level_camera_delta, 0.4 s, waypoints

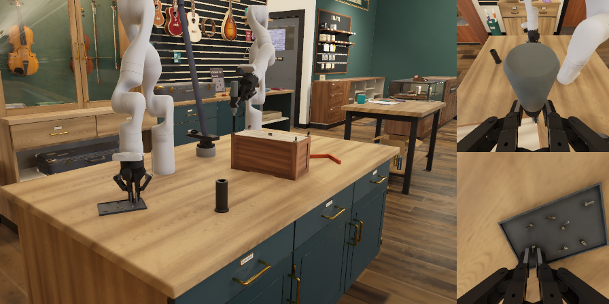R -314 435 1136, 0 100 0, -100 0 -4, 10. L 33 162 1555, -49 64 -59, -77 0 64, 30. Camera 464, 0 24 97, 100 -1 0

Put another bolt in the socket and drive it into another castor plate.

R500502500500500500501 L501500500500500500470
